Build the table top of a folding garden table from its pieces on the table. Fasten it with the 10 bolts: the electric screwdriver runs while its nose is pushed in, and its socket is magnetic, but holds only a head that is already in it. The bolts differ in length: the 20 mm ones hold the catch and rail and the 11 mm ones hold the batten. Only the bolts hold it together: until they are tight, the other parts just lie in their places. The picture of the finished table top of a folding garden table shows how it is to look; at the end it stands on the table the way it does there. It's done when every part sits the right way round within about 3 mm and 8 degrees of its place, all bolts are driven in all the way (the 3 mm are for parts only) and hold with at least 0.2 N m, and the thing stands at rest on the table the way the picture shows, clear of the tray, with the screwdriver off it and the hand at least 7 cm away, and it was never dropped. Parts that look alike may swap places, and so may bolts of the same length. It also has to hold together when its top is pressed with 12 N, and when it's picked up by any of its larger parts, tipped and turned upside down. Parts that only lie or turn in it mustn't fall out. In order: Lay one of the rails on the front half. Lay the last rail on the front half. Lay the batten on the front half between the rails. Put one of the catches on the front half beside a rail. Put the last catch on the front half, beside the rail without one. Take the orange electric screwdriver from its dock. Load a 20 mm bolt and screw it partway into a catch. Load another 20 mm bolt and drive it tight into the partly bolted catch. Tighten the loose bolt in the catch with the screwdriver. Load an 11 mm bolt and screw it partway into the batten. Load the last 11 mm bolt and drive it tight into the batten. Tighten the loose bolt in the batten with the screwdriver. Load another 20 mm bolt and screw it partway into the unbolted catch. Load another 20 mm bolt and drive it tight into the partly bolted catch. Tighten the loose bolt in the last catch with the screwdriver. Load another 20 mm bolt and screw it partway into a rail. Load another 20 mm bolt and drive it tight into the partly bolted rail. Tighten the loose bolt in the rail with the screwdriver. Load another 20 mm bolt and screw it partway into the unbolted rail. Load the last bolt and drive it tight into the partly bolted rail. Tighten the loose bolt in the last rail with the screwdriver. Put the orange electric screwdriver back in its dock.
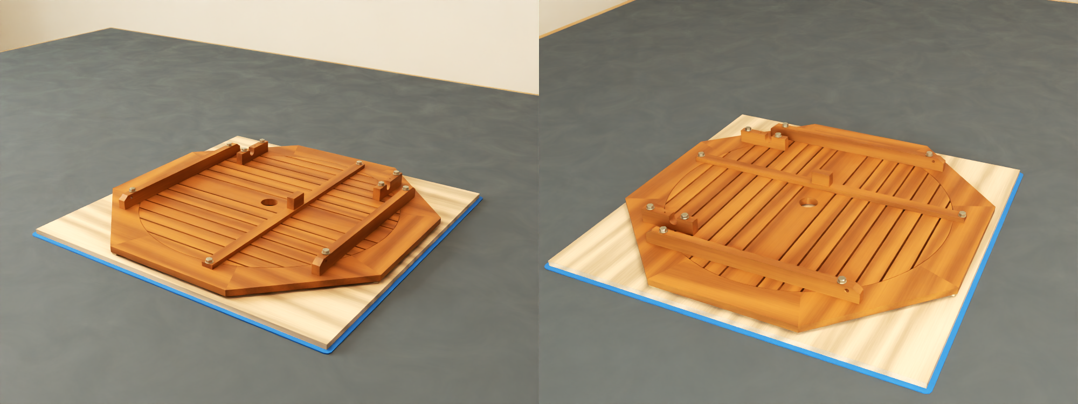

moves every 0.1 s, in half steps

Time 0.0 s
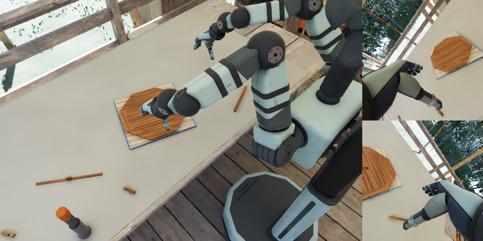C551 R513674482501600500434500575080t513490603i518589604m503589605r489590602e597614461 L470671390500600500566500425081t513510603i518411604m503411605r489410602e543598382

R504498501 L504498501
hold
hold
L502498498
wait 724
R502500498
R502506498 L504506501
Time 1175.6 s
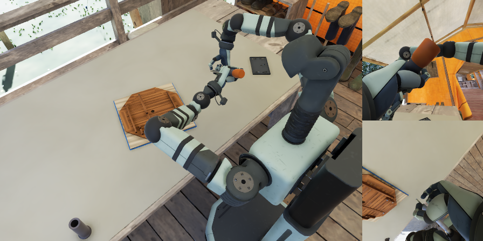C551 R523698478426546451559579485006t514526591i515553592m505536562r492534555e598641464 L550680455593521530502579439000t529447587i517469558m504470558r492472552e472668376

R510492501502498500500 L494488481496498499500
R505496493506496501500 L470494482491496495500
R489508476510494503500 L443502485487496490500
R465524457511492505500 L421506486483496488500m501491490
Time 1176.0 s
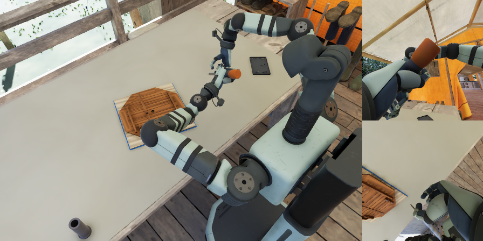C551 R524698478426547451559580488006t514526591i515553592m505536562r492534555e599640464 L546679452593520530505576435000t529447587i517469558m504470558r492472552e468667370

R449534443513492506500 L407508486480494485500
R443540438515490506500 L401510487478494485500
R444540436517490508500 L401512485478494485500
R444540436517490508500 L403512484478494485500
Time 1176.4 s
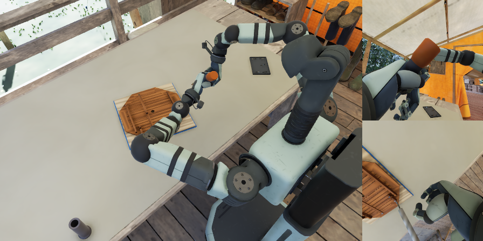C551 R511707464428549451555584503006t514526591i515553592m505536562r492534555e595644465 L523682449594513532518562424000t529447587i517469558m505470558r492472552e462669358

R444540436517490508500 L403512486478492485500
R444542436515490508500 L401512487478492485500
R446542437515490508500 L401510489478494485500
R448540437515490508500 L407512490478494485500
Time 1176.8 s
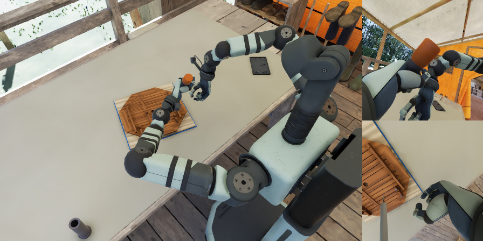C551 R500715453429551451550585515006t514526591i515553592m505536562r492534555e585647464 L504684447593507535528548417000t529447587i517469558m505470558r492472552e459671348

R453538442515492508500 L409510488478494485500
R462530451513494506500 L407510486478492485500
R474522464510494503500 L405510486478492485500
R485514478506496503500 L403510487478494485500i501493488
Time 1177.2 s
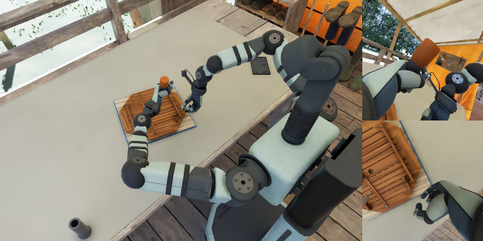C551 R490723441430553452545585527006t514526591i515553592m505536562r492534555e575649460 L483687445592502539537529412000t529447587i517469558m505470558r492472552e457673341

R493508489 L403508487478494485500
R499502496 L405508488478492485500
L413510489479492487500
L427516491481494488500
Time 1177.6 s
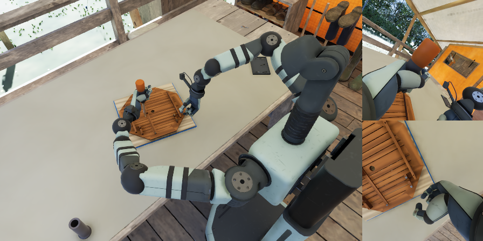C551 R488725439430553452544585529006t514526591i515553592m505536562r492534555e573650459 L461689442590497543543510410000t529447587i516469558m505470558r492472552e457676339

L446524493487496490500
L472530496492498497500
L492532499
L502526498
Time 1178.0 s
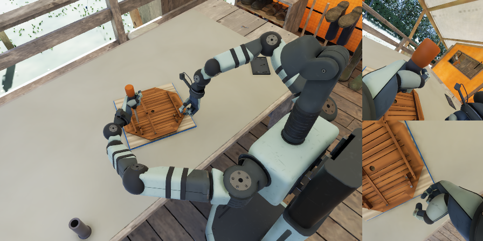C551 R488725439430553452544585529006t514526591i515553592m505536562r492534555e574650459 L450696441589496546546499411000t529447587i516469558m505470558r492472552e457681341

L504516499
L504504499i502492489
hold
Lm500491489
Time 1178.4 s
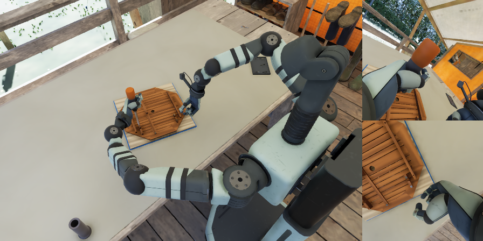C551 R488724439430553452544585529006t514526591i515553592m505536562r492534555e574650459 L450699441589496546546499411000t529447587i517469558m505470558r492472552e457683341

hold
hold
hold
hold
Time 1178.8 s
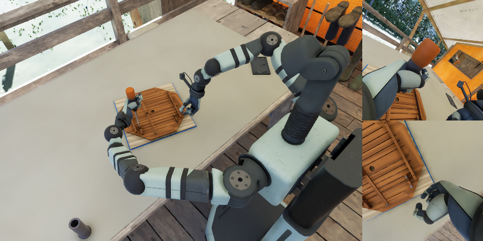C551 R488724439430553452544585529006t514526591i515553592m505536562r492534555e574650459 L450699441589496546546499411000t529447587i517469558m505471556r492472552e457683341

Lm500490491
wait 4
Li501492488m500490492
L504498501
hold
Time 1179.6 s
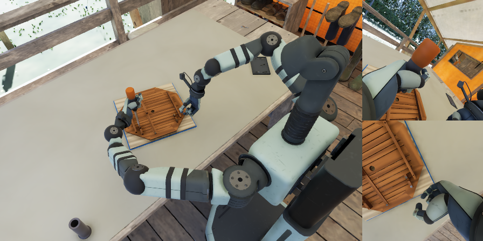C551 R488725439430553452544585529006t514526591i515553592m505536562r492534555e574650459 L450699441589496546546499411000t529447587i517469558m505470557r492472552e457683341

hold
Lm500490492
hold
hold
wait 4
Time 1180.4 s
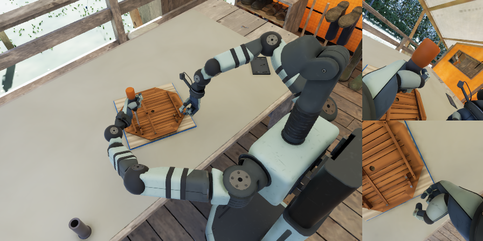C551 R488725439430553452544585529006t514526591i515553592m505536562r492534555e574650459 L450699441589496546546499411000t529447587i517469558m504470557r492472552e457683341

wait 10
L504498499
L504500497
L504502497
L504502497
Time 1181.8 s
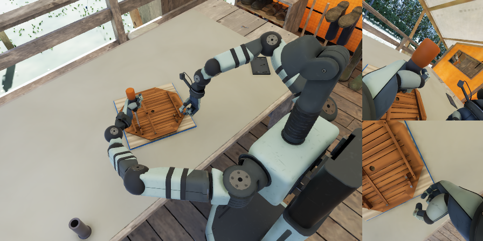C551 R488725439430553452544585529006t514526591i515553592m505536562r492534555e574650459 L450700441589496546546499411000t529447587i517469558m504470557r492472552e457683341

L506500497m500489492
Li501493488
hold
L504498501r499491491
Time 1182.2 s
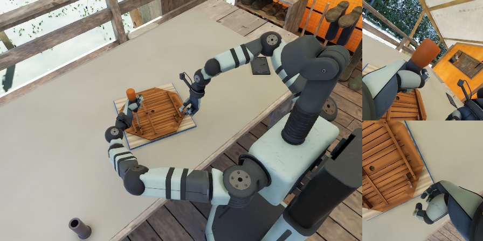C551 R488725439430553452544585529006t514526591i515553592m505536562r492534555e574650459 L451700440589496546546499411000t529447587i517469558m504470558r492472552e457683341

hold
L504498499
L504498499
Lm501491491
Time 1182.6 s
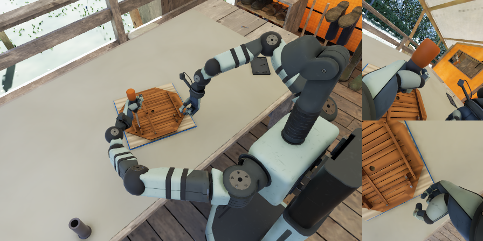C551 R488725439430553452544585529006t514526591i515553592m505536562r492534555e574650459 L451700440589496546546499411000t529447587i516469558m504469558r492472552e457684341

hold
L502498498
hold
L504500499m500491490r500490492
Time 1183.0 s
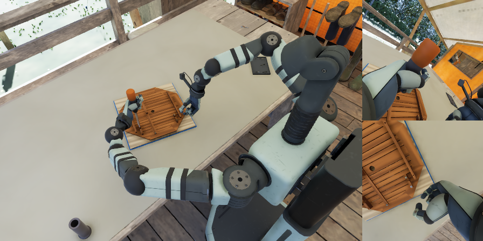C551 R488724439430553452544585529006t514526591i515553592m505536562r492534555e574650459 L451701440589496546546500411000t529447587i517469558m505469558r492472552e457684341

hold
hold
L504496501
hold
hold
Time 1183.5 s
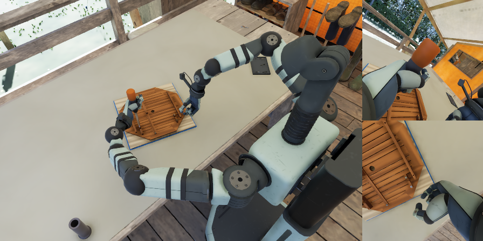C551 R488725439430553452544585529006t514526591i515553592m505536562r492534555e574650459 L451701440589496546546499411000t529447587i517469558m505470558r493472552e457684341

hold
hold
Lr499490493
hold
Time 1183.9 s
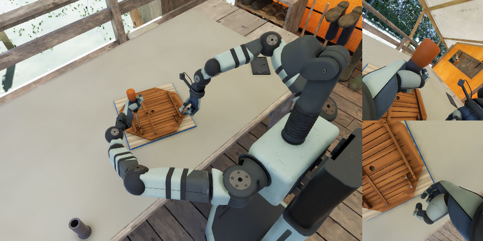C551 R488725439430553452544585529006t514526591i515553592m505536562r492534555e574650459 L451701440589496546546499411000t529447587i517469558m505470558r492472552e457684341

Lm499491490
hold
hold
L502498498
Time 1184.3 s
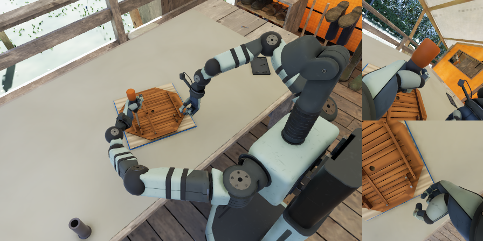C551 R488724439430553452544585529006t514526591i515553592m505536562r492534555e574650459 L451701440589496546546499411000t529447587i516469558m504470558r492472552e457684341

Li502492489m500491489
hold
hold
Lm501491489
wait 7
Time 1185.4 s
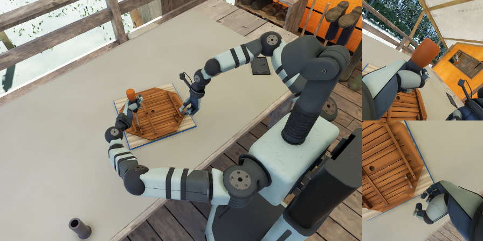C551 R488725439430553452544585529006t514526591i515553592m505536562r492534555e574650459 L451701440589496546546500411000t529447587i517469558m505470558r492472552e457684341

hold
hold
hold
Li501492488
Lm500491489r499491492
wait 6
Li501492489
L504496501
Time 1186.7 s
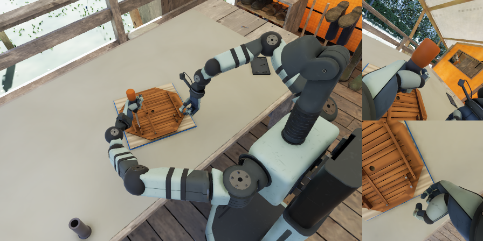C551 R488724439430553452544585529006t514526591i515553592m505536562r492534555e574650459 L451701440589496546546500411000t529447587i517469558m505470557r492472552e457684341

hold
L504496501500500500500
hold
hold
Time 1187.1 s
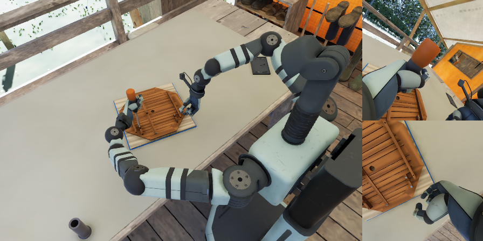C551 R488725439430553452544585529006t514526591i515553592m505536562r492534555e574650459 L451700440589496546546499411000t529447587i516469558m505470557r492472552e457684341

Lr499490493
L504498499
Lm499491490
L504500499
Lm500491490
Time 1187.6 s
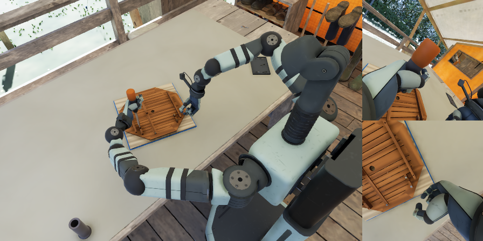C551 R488724439430553452544585529006t514526591i515553592m505536562r492534555e574650459 L451700440589496546546499411000t529447587i516469558m504470557r492472552e457684341

L504498499
hold
hold
hold
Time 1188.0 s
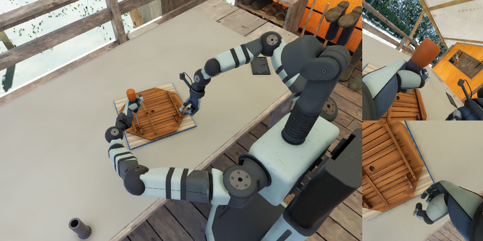C551 R488725439430553452544585529006t514526591i515553592m505536562r492534555e574650459 L451701440589496546546499411000t529447587i516469558m504470558r492472552e457684341

hold
hold
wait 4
Lr500490492
hold
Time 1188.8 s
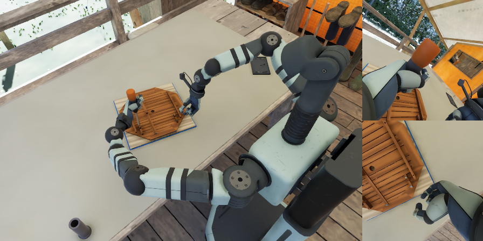C551 R488724439430553452544585529006t514526591i515553592m505536562r492534555e574650459 L451701440589496546546499411000t529447587i516469558m504470558r492472552e457684341

Li502492489
hold
hold
Lm501491490
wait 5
Lm500491490r499490493
hold
hold
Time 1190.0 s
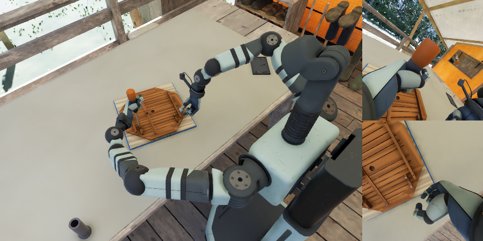C551 R488724439430553452544585529006t514526591i515553592m505536562r492534555e574650459 L451701440589496546546500411000t529447587i517469558m505470558r492472552e457684341

hold
Li501492489
hold
hold
Lm499491489
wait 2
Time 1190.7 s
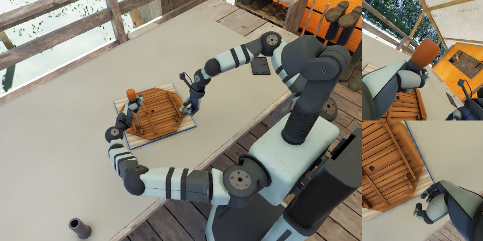C551 R488724439430553452544585529006t514526591i515553592m505536562r492534555e574650459 L451701440589496546546499411000t529447587i517469558m504470558r492472552e457684341

Lr498491492
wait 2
Lm501491490
hold
L502494500r500490493
L502492498
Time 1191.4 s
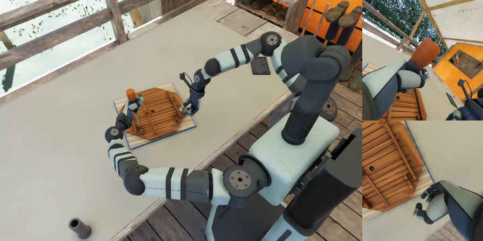C551 R488725439430553452544585529006t514526591i515553592m505536562r492534555e574650459 L451700440589496546546499411000t529447587i517469558m505470558r492472552e457684341

L504490499
hold
hold
hold
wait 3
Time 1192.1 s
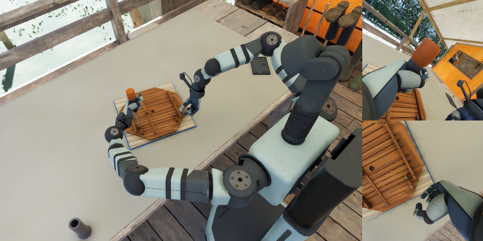C551 R488724439430553452544585529006t514526591i515553592m505536562r492534555e574650459 L451700440589495546546499411000t529447587i517469558m505470558r492472552e457683341

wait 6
Lm500491489
Lr500490492
Li501493488
hold
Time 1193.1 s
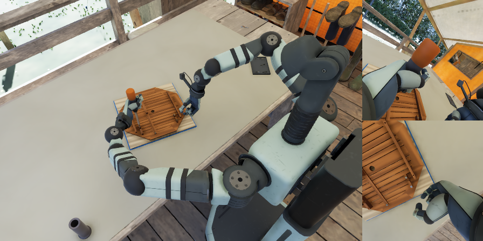C551 R488725439430553452544585529006t514526591i515553592m505536562r492534555e574650459 L451700440589495546546499411000t529447587i517469558m505470557r493472552e457683341

hold
hold
hold
Lr499490492
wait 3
Lr499490493
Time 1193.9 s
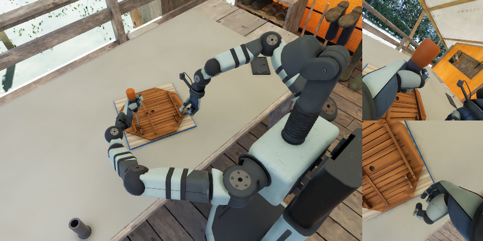C551 R488725439430553452544585529006t514526591i515553592m505536562r492534555e574650459 L451700440589495546546499411000t529447587i517469558m505470557r492472552e457683341

Lm500491490
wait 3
Li502492489
hold
hold
L504498501
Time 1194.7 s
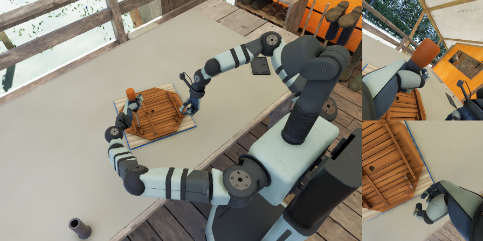C551 R488725439430553452544585529006t514526591i515553592m505536562r492534555e574650459 L451700440589496546546499411000t529447587i517469558m504470557r492472552e457683341

L504500501
L504500501i501492489
L504500501
hold
